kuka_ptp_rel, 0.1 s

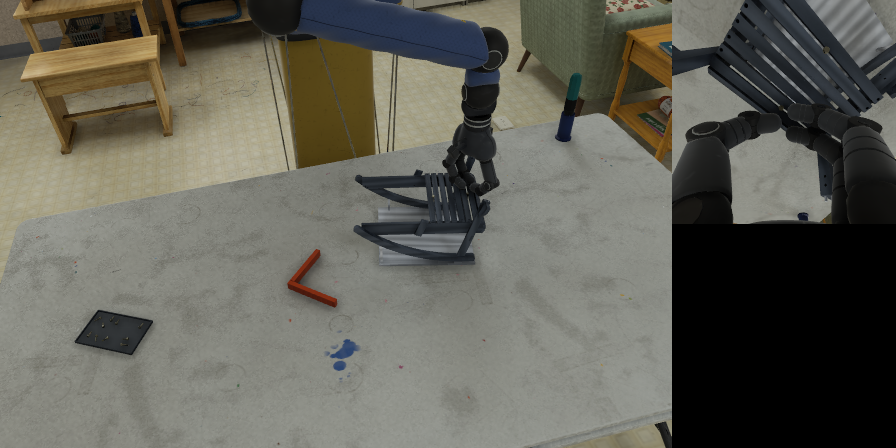R joints 86 2 -107 85 -73 -3 -29, 705 181 141, 0 0 -100, -92 -39 0, 6, tips 0 -15 159, 15 13 160, -15 13 160. Torso joints 840. Base. Camera 1738 -322 1038, -74 12 -66, 22 97 -7

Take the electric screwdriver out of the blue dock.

PTP_REL {A1 1.10, A2 -0.17, A3 -0.84, A4 0.52, A5 0.70, A6 0.99, A7 0.69}
GRIP(5.4)
SET_torso({t1 -0.9})
